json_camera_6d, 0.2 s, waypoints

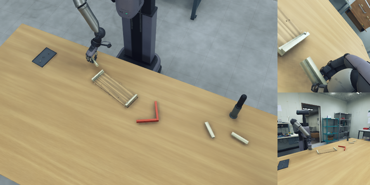R -300 -212 1912, 2 54 84, -70 61 -37, 11, tips 13 26 105, 18 50 105, 3 48 105, -10 46 102. Base. Camera 1552, -1 -53 -85
{"arm": {"position": [-0.300, -0.212, 1.912], "rotation": [0.711, 0.587, -0.387, -0.703, 0.606, -0.373], "gripper": 0.011, "thumb": [0.013, 0.026, 0.105], "index": [0.018, 0.050, 0.105], "middle": [0.003, 0.048, 0.105], "ring": [-0.010, 0.046, 0.102]}, "base": [0.000, 0.000, 0.000]}

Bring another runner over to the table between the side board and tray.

{"arm": {"position": [-0.299, -0.201, 1.928], "rotation": [0.712, 0.586, -0.387, -0.702, 0.606, -0.375], "gripper": 0.000, "thumb": [0.012, 0.037, 0.101], "index": [0.017, 0.044, 0.103], "middle": [0.004, 0.045, 0.104], "ring": [-0.011, 0.045, 0.102]}, "base": [0.000, 0.000, 0.000]}
